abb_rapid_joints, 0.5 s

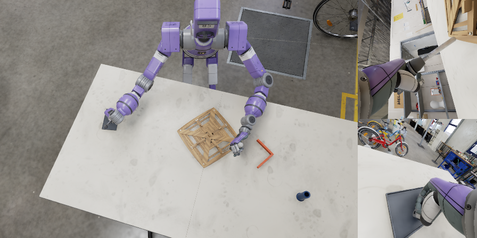R joints 67 32 16 57 -22 -110 104, 436 -597 -2, 4 -5 -100, -79 -61 0, 0, tips 18 41 105, 19 54 107, 7 45 63, -10 43 56. L joints 71 39 -43 84 -12 -6 -3, 735 197 154, 96 20 -22, -27 90 -34, 0, tips 35 -64 102, 20 -39 67, 6 -38 66, -10 -35 60. Torso joints 355. Base. Camera 1170 -88 1689, -40 -4 -92, -1 100 -3
T_ROB_R: MoveAbsJ [67.3,31.9,15.8,57.4,-22.4,-110.0,104.0], vmax, fine, tool0;
T_ROB_R: g_MoveTo 0.0;
T_ROB_R: Set_thumb [17.6,40.6,105.3];
T_ROB_R: Set_index [19.0,53.5,106.9];
T_ROB_R: Set_middle [6.8,44.7,62.9];
T_ROB_R: Set_ring [-9.9,42.8,55.6];
T_ROB_L: MoveAbsJ [70.9,38.7,-43.0,84.1,-11.6,-5.5,-2.8], vmax, fine, tool0;
T_ROB_L: g_MoveTo 0.0;
T_ROB_L: Set_thumb [35.0,-64.3,102.2];
T_ROB_L: Set_index [20.2,-38.6,66.7];
T_ROB_L: Set_middle [5.5,-37.6,66.3];
T_ROB_L: Set_ring [-9.6,-35.2,60.1];
Set_torso [355.1];
Set_base [0.0,0.0,0.0];

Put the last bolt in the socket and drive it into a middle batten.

T_ROB_R: MoveAbsJ [67.3,31.3,16.3,57.5,-23.0,-111.5,106.0], vmax, fine, tool0;
T_ROB_R: g_MoveTo 0.2;
T_ROB_R: Set_thumb [17.7,43.5,104.0];
T_ROB_R: Set_index [19.1,51.0,105.7];
T_ROB_R: Set_middle [6.8,44.7,64.4];
T_ROB_R: Set_ring [-9.9,42.8,57.1];
T_ROB_L: MoveAbsJ [71.2,39.0,-43.4,84.2,-11.2,-5.8,-2.6], vmax, fine, tool0;
T_ROB_L: Set_thumb [34.0,-64.3,102.3];
T_ROB_L: Set_index [20.9,-46.5,58.5];
T_ROB_L: Set_middle [5.3,-45.7,59.3];
T_ROB_L: Set_ring [-9.7,-42.2,53.2];
Set_base [0.1,0.1,0.0];
